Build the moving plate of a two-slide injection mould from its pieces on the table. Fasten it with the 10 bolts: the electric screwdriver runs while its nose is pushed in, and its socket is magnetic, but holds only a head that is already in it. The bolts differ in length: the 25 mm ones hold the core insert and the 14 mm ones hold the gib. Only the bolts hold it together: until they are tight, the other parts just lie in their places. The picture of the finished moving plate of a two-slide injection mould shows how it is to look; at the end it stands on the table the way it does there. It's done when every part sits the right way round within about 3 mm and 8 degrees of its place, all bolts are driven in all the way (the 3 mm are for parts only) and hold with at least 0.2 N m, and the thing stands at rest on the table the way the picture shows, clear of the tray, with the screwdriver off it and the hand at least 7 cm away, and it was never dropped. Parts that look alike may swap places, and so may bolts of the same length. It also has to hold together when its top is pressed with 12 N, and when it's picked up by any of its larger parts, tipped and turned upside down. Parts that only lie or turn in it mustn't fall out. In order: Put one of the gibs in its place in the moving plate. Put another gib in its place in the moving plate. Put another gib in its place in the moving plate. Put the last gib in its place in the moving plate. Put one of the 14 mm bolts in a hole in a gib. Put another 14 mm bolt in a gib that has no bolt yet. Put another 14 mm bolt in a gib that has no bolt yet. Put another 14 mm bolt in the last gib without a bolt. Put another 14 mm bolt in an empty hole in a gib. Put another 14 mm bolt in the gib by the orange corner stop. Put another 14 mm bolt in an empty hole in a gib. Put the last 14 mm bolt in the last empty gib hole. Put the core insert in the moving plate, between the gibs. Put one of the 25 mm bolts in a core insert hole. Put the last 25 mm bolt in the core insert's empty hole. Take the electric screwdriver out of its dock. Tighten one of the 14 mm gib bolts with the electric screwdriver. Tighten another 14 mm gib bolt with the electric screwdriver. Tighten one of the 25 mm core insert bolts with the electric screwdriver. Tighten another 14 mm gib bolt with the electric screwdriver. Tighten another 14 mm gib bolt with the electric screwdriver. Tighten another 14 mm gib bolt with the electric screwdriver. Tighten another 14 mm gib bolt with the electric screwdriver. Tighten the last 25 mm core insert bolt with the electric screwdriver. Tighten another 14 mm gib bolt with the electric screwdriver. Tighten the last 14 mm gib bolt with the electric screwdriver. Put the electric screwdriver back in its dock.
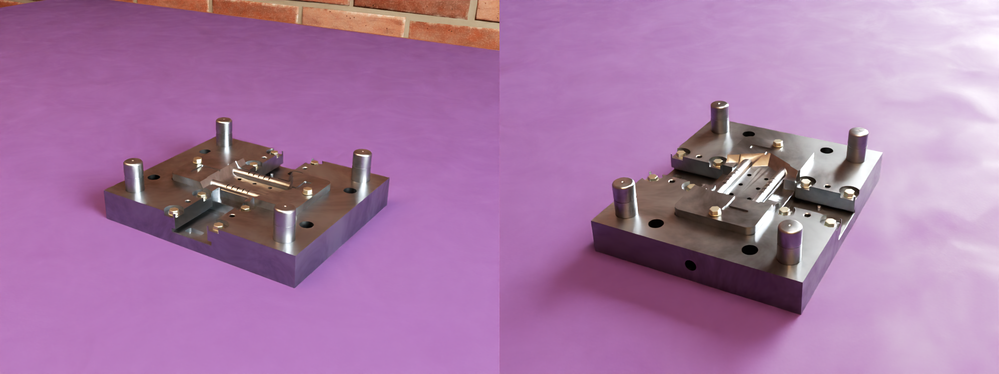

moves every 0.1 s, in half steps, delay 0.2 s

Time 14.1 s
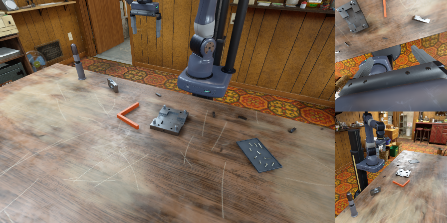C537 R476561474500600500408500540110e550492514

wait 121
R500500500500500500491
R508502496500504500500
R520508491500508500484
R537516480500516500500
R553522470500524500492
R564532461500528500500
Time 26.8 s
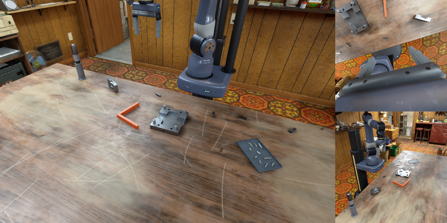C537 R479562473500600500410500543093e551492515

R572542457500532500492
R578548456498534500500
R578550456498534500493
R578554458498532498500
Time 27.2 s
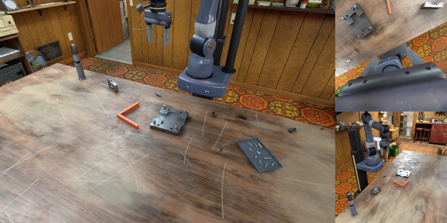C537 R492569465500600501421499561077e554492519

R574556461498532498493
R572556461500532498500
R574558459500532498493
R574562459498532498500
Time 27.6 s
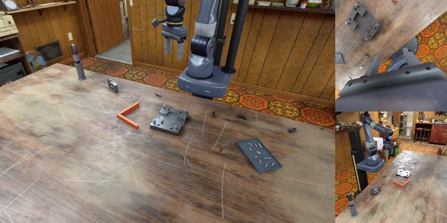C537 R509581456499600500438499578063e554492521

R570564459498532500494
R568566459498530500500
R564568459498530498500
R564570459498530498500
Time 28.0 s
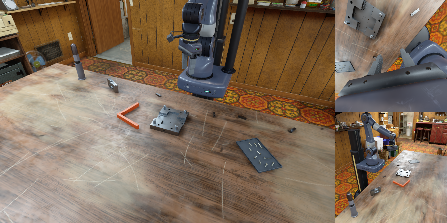C537 R525594447499600501459499591050e549492515

R564570461500530498500
R564570461500528498500
R562570461498528498500
R558572465498526500500
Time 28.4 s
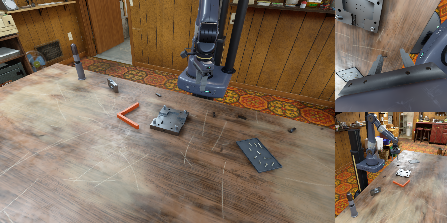C537 R540609439499600501480499598050e547493500

R551572470498522500500
R537562478498516498500
R523548483498512498500
R510530490
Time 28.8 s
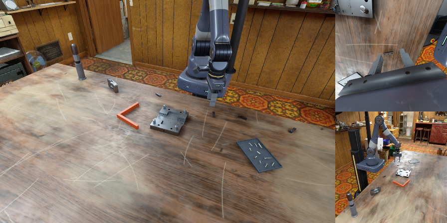C537 R553625432499600501499499600050e550498481

R504518498
hold
hold
hold
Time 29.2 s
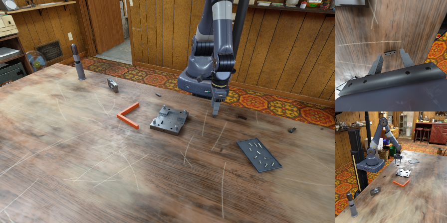C537 R556633429499600500505500600050e552501473

R498500500
hold
hold
hold
hold
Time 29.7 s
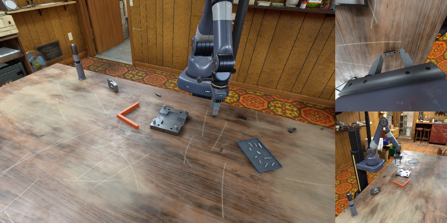C537 R556633429500600500505500600050e552501472

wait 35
R500494502500500502500
R500490502500502508500
R500484500501502514500
R500478498503500520500
R500476500503500528500
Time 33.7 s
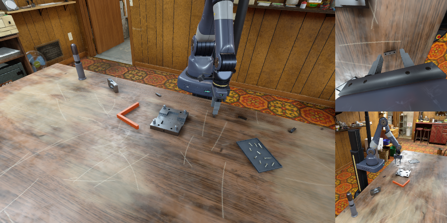C537 R556632430495600500505500600050e553501473

R502478500503502532500
R502484500502502534500
R500490500502502536500
R500498498504502536500
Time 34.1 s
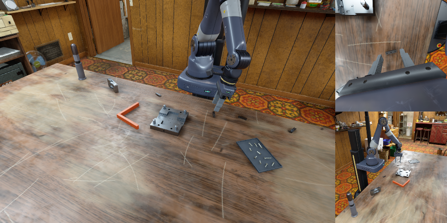C537 R556627429475597502506499600050e558501475

R502504498504502536500
R502512500504500536500
R502518500502500534500
R500524500501502530500
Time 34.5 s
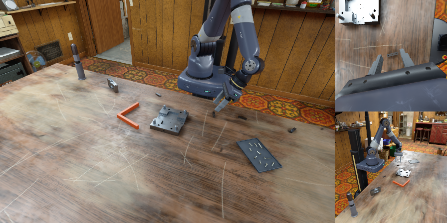C537 R557627428449586504508499600050e567505470

R500524500501502526500
R500522502501500520500
R500516502501500512500
R498508500
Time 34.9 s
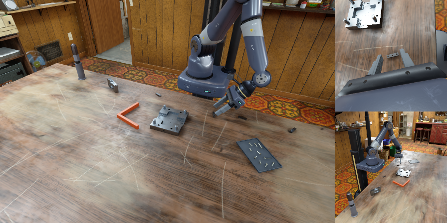C537 R557632428432573506509500600050e577514461

hold
R498500502500500500500
hold
hold
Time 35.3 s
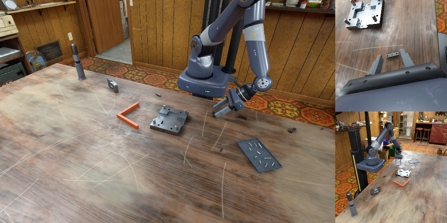C537 R557634428429570506509500600050e580517459

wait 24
R500506502
R500514502
R498518502502502500500
R496514502
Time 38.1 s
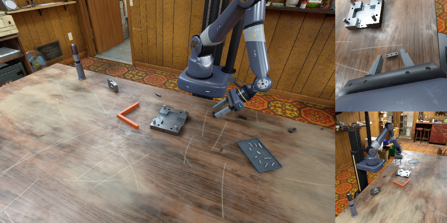C537 R557635428429570506509500600050e580517458

hold
R498502500
R500500500498500500460
R500500502498500500460
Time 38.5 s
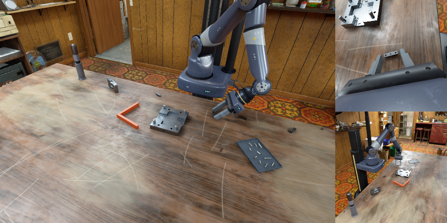C537 R557637428429570507509499600050e581520456

R498500502500500500460
R498500500500500500460
hold
hold
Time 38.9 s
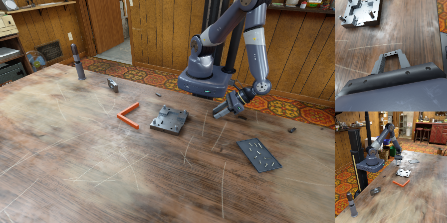C537 R557637428429570507510500600037e581520456

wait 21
R498496500
R498492500
R498484500500500498500
R498474498502498494500
R498470496502498490500
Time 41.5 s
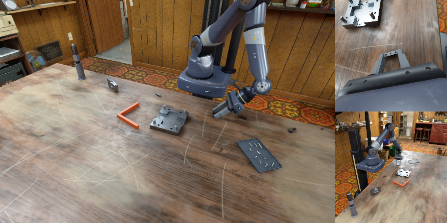C537 R557636428429570507509500600037e581519456

R498472496501496484500
R498478494505494476500
R494486492505492470500
R494492492504492466500
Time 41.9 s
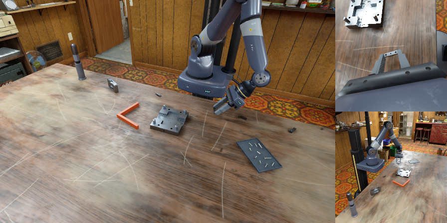C537 R557630427436577506507497600037e576513461

R494492492506490464500
R494492490506490464500
R494494490504490466500
R492496490504490466500
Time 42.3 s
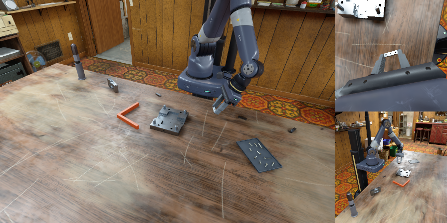C537 R556629425458590507498492600037e566507466

R491496488504492464500
R493496488504492464500
R494498490506490466500
R494498490506490466500
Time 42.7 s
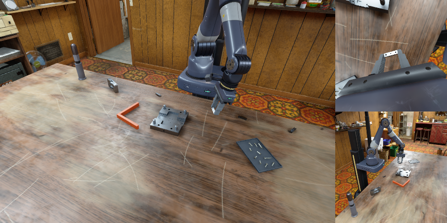C537 R555628422483598509489489599037e557504469

R495498488504490464500
R496500490504490464500
R496502490506490466500
R494502490506490466500
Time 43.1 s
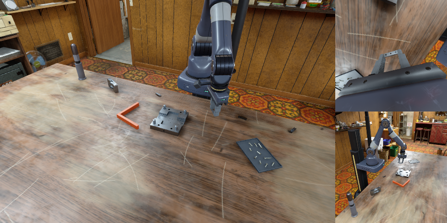C537 R554628420509599513479489597037e549504467

R494502490504492464500
R494504492504492464500
R494504492506490466500
R496506490506490466500
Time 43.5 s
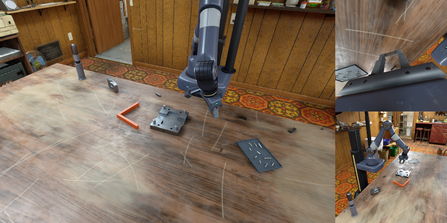C537 R553628417533592519470492595037e542508461

R495506488504490466500
R496510490505492468500
R498514494505494472500
R498518496503494478500
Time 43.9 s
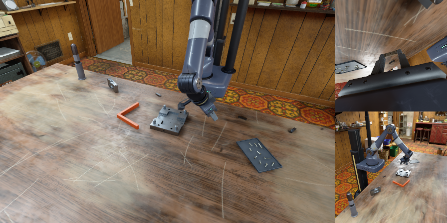C537 R552630415554580526461496592037e534516453

R498520496501496486500
R498516500
R500512500500500498500
R500506502
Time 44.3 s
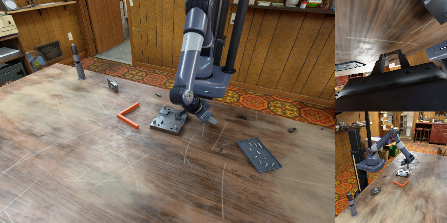C537 R551634413564571530458500591037e528525446

hold
hold
hold
hold
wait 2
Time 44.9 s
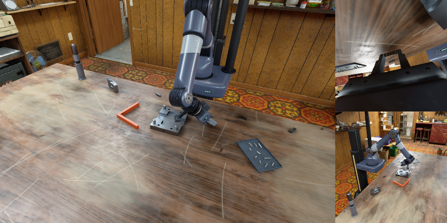C537 R551635413564571530458500591037e528526445

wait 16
R500502500
R500506500
R498508502500500502500
R498508504
hold
R500500502
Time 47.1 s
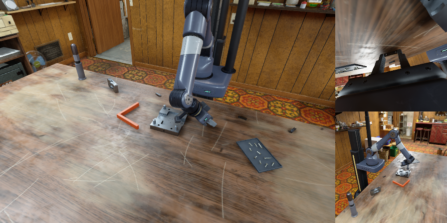C537 R551637413564571530458500591037e528527444

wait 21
R500500502498500500514
R500500502498500500513
R500500502500500500500
hold
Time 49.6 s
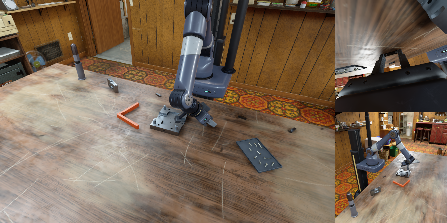C537 R551637413564571530458500591039e528527444

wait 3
R500498502
R500496502500500502500
R500494502496500508500
R500494502493500512500
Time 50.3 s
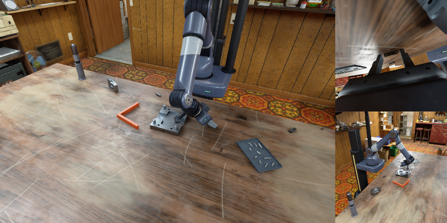C537 R551637413564571530458500591050e528527444

R500494502491500520500
R498496502487500527500
R500496502485500531500
R500496502485500533500
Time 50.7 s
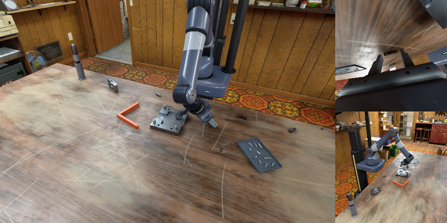C537 R551636414556578527458500591050e531523447

R502496500486500535500
R500496500484500535500
R500498500484500535500
R498498502486500535500
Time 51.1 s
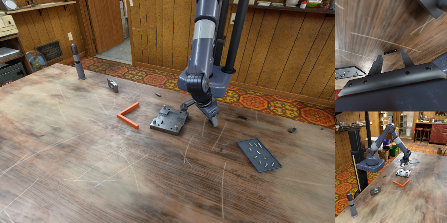C537 R551636414536592517458499591050e538515454

R500498500485500533500
R500498500483500533500
R498498502485500533500
R498500504486500535500
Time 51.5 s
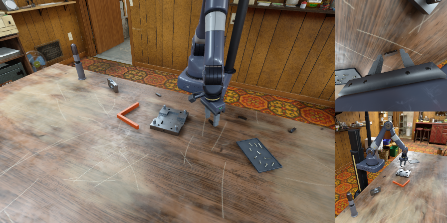C537 R551636413511599506458499591050e546509460

R498500502485500533500
R500498502485500531500
R500498502485500531500
R500498502485500531500
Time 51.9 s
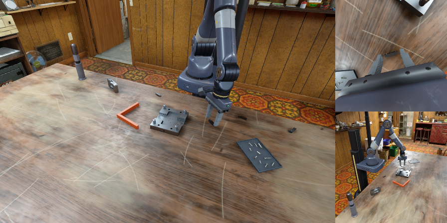C537 R551636414486599494458499591050e554507463

R498498502487500531500
R498498500485500531500
R498498500485500533500
R500498500485500533500
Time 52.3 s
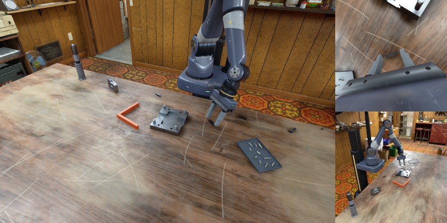C537 R551636414464592484457499590050e562508463

R500498500485500531500
R498500502487502527500
R496500502489500519500
R498498500493500512500
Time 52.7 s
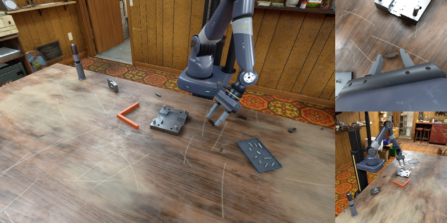C537 R551635413444578474457499590050e571512460

hold
R498500502500500502500
R498500502
hold
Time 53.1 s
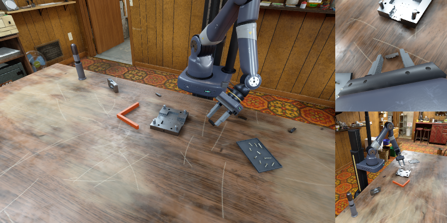C537 R551635413436571470458500591050e575515458

hold
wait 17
R498502502
R498506502
R498506500
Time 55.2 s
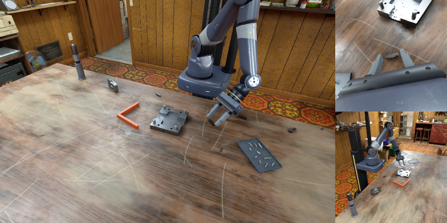C537 R551636413436571470458500591050e575515458

R500504500
hold
hold
R498500502500500500460
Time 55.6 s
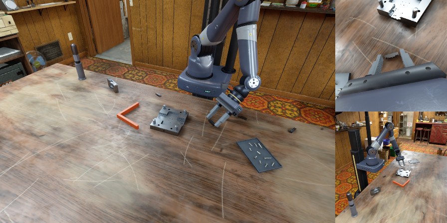C537 R551637413436571470458500591050e576516457

R498500502500500500460
R498500502500500500460
R500500500500500500490
R500500500500500500490
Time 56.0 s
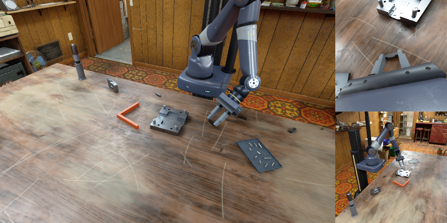C537 R551637413436570470458500591038e576516457

R500498502500500500490
hold
hold
R498500500
hold
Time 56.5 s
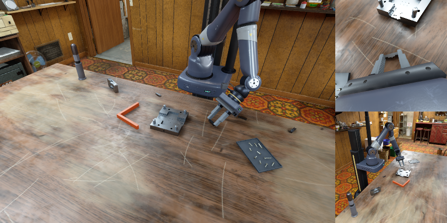C537 R551637413435570470458499591037e576516457

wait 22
R498496502
R498492502
R496484502500500498500
R492476502504498496500
R484470503510496492500
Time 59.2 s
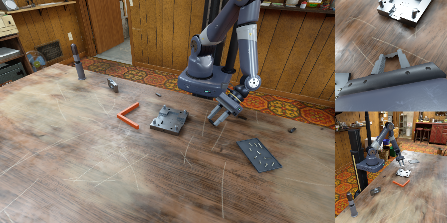C537 R551636414435570470458499591037e576516458

R476470503513496487500
R470472505517494485500
R466476508521492483500
R466480508523492481500
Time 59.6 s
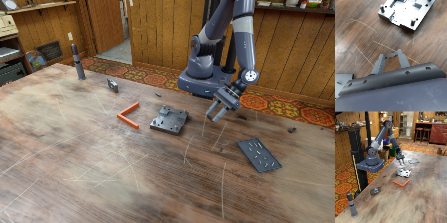C537 R548631414441576474455496589037e569510463

R466484506521492481500
R466488506521492483500
R466488508521490483500
R466486508521490483500
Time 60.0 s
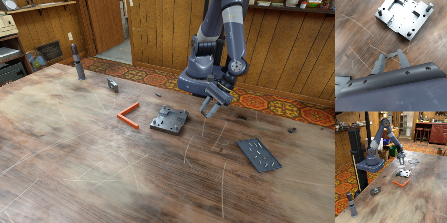C537 R541627415453587484449488585037e559504469

R466488506521492483500
R464490504523492481500
R462492506523490479500
R460494508525490479500
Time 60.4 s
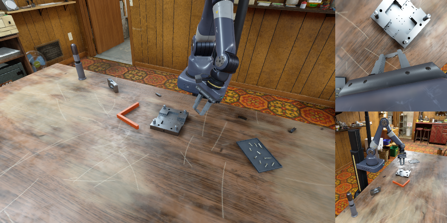C537 R534624416465594496442482579037e551502470

R458494508527488479500
R456496508527488479500
R456496510525490479500
R456498510525490479500
